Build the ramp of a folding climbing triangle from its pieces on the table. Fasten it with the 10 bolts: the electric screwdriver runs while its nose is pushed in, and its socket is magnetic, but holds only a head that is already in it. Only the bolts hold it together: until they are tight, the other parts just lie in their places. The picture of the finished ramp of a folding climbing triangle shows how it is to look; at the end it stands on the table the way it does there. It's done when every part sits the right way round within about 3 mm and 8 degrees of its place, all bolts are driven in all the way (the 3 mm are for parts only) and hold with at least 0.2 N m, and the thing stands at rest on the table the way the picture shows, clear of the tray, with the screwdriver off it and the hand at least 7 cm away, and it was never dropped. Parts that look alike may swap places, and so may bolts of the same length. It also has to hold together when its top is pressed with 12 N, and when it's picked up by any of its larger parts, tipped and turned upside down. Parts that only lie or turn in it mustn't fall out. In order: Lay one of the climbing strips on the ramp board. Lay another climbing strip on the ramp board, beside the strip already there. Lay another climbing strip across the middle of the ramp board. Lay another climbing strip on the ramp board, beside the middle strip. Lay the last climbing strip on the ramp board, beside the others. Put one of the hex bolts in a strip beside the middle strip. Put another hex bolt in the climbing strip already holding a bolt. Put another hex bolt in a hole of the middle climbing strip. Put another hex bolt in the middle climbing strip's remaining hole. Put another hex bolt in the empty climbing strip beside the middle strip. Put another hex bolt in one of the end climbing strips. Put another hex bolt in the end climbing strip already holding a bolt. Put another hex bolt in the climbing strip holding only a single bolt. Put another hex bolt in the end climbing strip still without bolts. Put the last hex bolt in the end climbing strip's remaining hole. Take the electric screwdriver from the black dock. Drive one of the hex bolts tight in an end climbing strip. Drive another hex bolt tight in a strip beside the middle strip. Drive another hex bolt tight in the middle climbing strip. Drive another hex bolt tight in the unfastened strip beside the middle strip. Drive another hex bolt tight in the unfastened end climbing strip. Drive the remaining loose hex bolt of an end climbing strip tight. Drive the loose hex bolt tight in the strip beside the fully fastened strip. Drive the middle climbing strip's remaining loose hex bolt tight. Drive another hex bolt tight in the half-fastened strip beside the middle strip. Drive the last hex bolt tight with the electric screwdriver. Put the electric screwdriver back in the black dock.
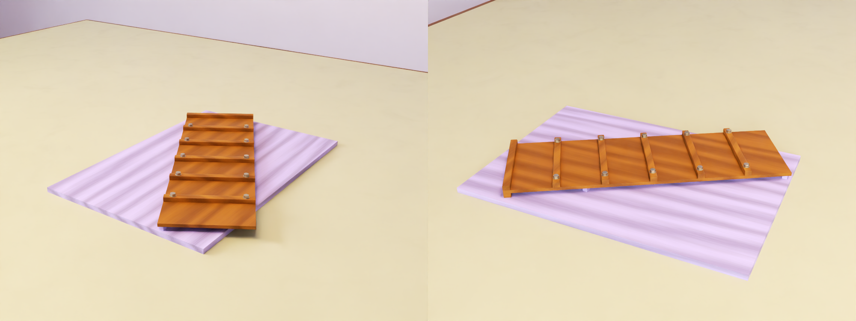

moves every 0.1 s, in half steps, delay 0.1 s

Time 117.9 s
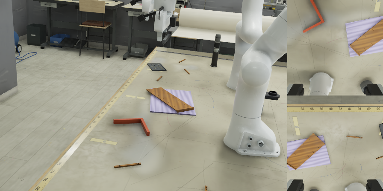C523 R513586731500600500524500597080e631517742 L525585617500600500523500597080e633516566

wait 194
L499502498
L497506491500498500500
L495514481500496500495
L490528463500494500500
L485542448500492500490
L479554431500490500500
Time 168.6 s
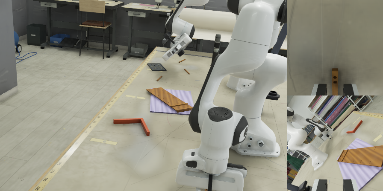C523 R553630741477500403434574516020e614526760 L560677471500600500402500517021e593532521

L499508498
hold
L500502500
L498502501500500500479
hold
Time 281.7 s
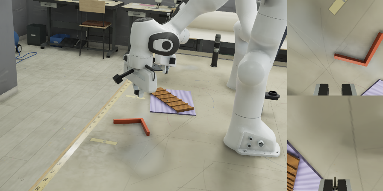C523 R544664732503592461559530575006e612525739 L504631566500600500451500587016e602515563

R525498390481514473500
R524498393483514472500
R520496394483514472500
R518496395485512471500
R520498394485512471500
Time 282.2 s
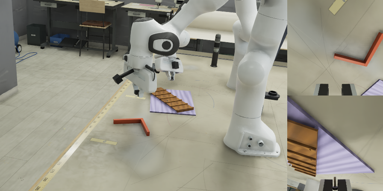C523 R551664703520582447575522562006e611527733 L504631566500600500451500587016e602515563

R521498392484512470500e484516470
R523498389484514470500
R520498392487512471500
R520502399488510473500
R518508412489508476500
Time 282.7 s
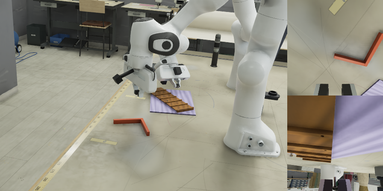C523 R557663675535568436585506552006e606532726 L504631566500600500451500587016e602515563

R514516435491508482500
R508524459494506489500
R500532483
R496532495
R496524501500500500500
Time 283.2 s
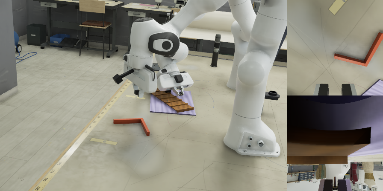C523 R559670665538562432587500549006e600538722 L504631566500600500451500587016e602515563

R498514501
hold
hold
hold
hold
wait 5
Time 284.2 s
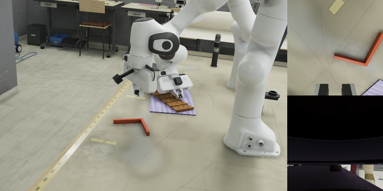C523 R558672665539562432587499549006e599539722 L504631566500600500451500587016e602515563

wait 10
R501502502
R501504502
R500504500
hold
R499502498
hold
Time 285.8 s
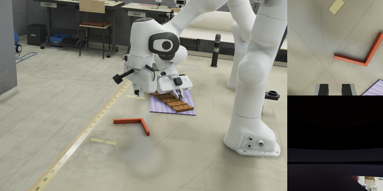C523 R558672665539562432587499549006e598540722 L504631566500600500451500587016e602515563

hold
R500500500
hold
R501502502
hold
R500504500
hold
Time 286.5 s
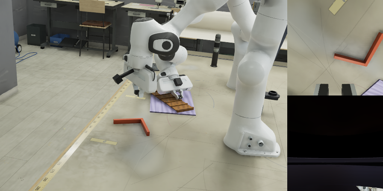C523 R558673665539562432587499549006e598540722 L504631566500600500451500587016e602515563

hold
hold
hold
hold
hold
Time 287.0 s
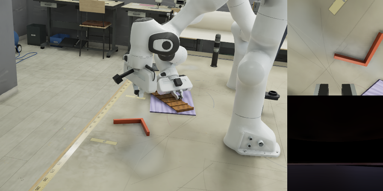C523 R558673665539562432587499549006e598540721 L504631566500600500451500587016e602515563

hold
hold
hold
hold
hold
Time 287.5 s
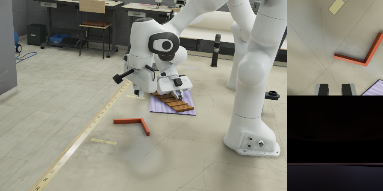C523 R558673665539562432587499549006e598540721 L504631566500600500451500587016e602515563

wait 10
R500500500500500500514
R500500500500500500507
hold
hold
R500496500
R500486500
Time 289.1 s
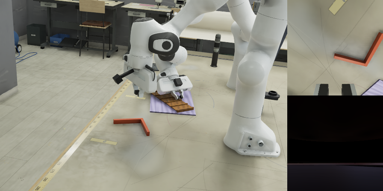C523 R558673665539562432587499549013e598540721 L504631566500600500451500587016e602515563

R501468502
R500450504
R496450517503500503500
R492464537507500506500
R491482561512500508500
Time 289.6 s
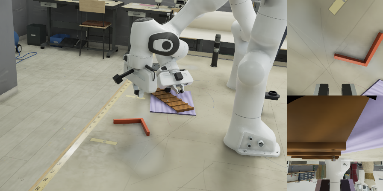C523 R558663668537564433587500549013e605533725 L504631566500600500451500587016e602515563

R485494585517498511500
R482500601520498514500
R481504610521498516500
R484506611523498515500
R484506611523498515500
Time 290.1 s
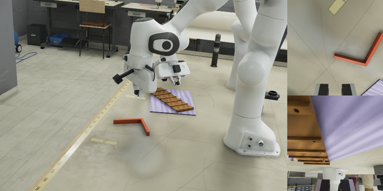C523 R554662692529578444587503550013e610527731 L504631566500600500451500587016e602515563

R483506609523498517500
R483504609523498517500
R481502610525498514500
R484502611525498514500
R484504611523496515500
